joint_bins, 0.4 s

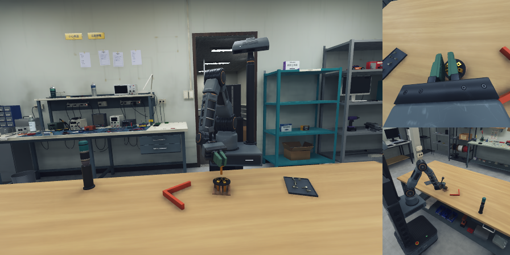R joints 22 26 134 125 59 18, 521 -42 116, 86 41 -30, 43 -90 0, 11. Torso joints 405. Base. Camera 1251 -54 369, -98 -14 -15, -14 99 -4

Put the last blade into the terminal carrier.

132 136 121 124 130 127 21 128 128 128 128
